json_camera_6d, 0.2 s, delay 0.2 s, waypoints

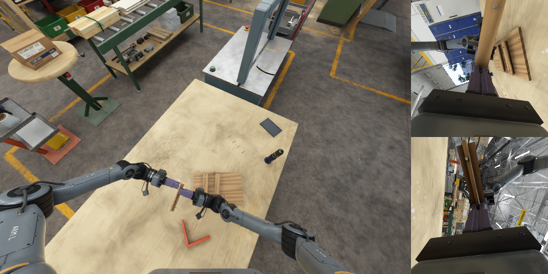R -128 286 722, -93 -36 -7, 6 3 -100, 5. L -150 252 717, 93 37 7, -7 -3 100, 6. Base. Head 0 64. Camera 931, 0 -44 -90
{"right": {"position": [-0.128, 0.286, 0.722], "rotation": [-0.365, 0.931, 0.005, 0.060, 0.029, -0.998], "gripper": 0.005}, "left": {"position": [-0.150, 0.252, 0.717], "rotation": [-0.373, 0.928, 0.005, -0.067, -0.032, 0.997], "gripper": 0.006}, "base": [0.000, 0.000, 0.000], "head": [0.002, 1.118]}

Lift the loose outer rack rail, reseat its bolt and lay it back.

{"right": {"position": [-0.123, 0.288, 0.724], "rotation": [-0.361, 0.933, 0.003, 0.059, 0.026, -0.998], "gripper": 0.000}, "left": {"position": [-0.154, 0.250, 0.718], "rotation": [-0.368, 0.930, 0.008, -0.064, -0.034, 0.997], "gripper": 0.000}, "base": [0.000, 0.000, 0.000], "head": [0.004, 1.118]}
